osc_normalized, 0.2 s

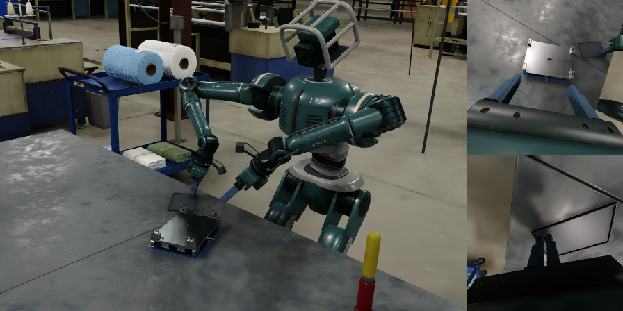R 332 -321 24, 16 -22 -96, 83 56 1, 6. L 518 60 207, 24 -62 -74, -94 -35 0, 90. Base. Camera 1496 991 816, -68 -65 -34, -70 72 3

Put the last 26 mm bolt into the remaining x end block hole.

[0.017, 0.040, 0.099, 0.015, -0.105, -0.154, 1.00, 0.000, 0.000, 0.000, 0.000, 0.000, 0.000, -0.64, 0.000, 0.000, 0.000]
